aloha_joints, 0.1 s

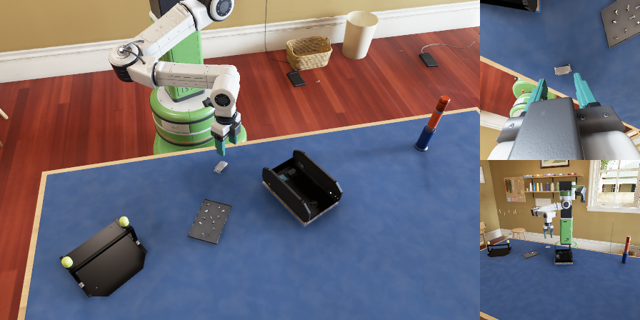R joints 82 79 -97 132 77 -92 27, 705 -161 887, 0 0 -100, 41 -91 0, 55. Torso joints 381. Base. Camera 1489 -558 1819, -57 33 -75, 49 87 0
[1.425, 1.375, -1.691, 2.309, 1.346, -1.613, 0.469, 0.58, 0.381, 0.000, 0.000, 0.000]

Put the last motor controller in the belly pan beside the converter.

[1.444, 1.373, -1.722, 2.313, 1.324, -1.593, 0.451, 0.58, 0.379, 0.000, 0.000, 0.000]
